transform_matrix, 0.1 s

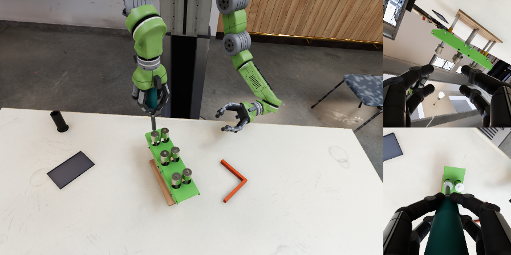R 564 -77 1079, 0 -1 -100, -59 81 -1, 6, tips 18 -10 145, 18 12 145, -18 12 145, -18 -11 145. L 458 185 916, 50 -87 0, 75 43 -50, 42, tips 18 29 147, 18 -29 147, -18 -29 146, -18 29 147. Base. Camera 1100 26 1591, -66 4 -75, -2 100 7
right matrix: -0.805 -0.593 0.004 0.564 -0.593 0.805 -0.010 -0.077 0.003 -0.011 -1.000 1.079; gripper: 0.006; thumb: 0.018 -0.010 0.145; index: 0.018 0.012 0.145; middle: -0.018 0.012 0.145; ring: -0.018 -0.011 0.145
left matrix: -0.437 0.749 0.498 0.458 -0.247 0.433 -0.867 0.185 -0.865 -0.502 -0.004 0.916; gripper: 0.042; thumb: 0.018 0.029 0.147; index: 0.018 -0.029 0.147; middle: -0.018 -0.029 0.146; ring: -0.018 0.029 0.147
base: 0.000 0.000 0.000

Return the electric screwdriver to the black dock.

right matrix: -0.805 -0.593 0.004 0.563 -0.593 0.805 -0.010 -0.077 0.003 -0.011 -1.000 1.081; gripper: 0.000; thumb: 0.015 0.009 0.135; index: 0.026 -0.014 0.131; middle: -0.010 -0.015 0.130; ring: -0.010 0.015 0.130
left matrix: -0.436 0.749 0.498 0.458 -0.247 0.433 -0.867 0.185 -0.865 -0.501 -0.003 0.916; thumb: 0.018 0.028 0.147; ring: -0.018 0.030 0.147
